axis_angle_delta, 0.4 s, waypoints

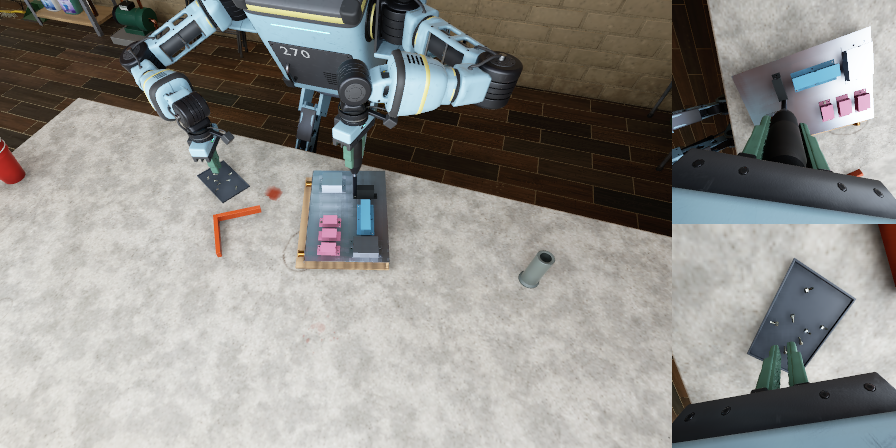R 455 -188 39, 0 2 -100, 97 24 0, 11. L 431 242 185, 0 1 -100, 97 -23 0, 37. Base. Camera 1094 458 857, -55 -23 -81, -34 94 -3

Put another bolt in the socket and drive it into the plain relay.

right position: 0.0 0.0 0.0
left position: -0.1 0.3 0.0; rotation: -0.89 -0.44 0.16 0.3; gripper: 2.7
base: 0.0 0.0 0.0
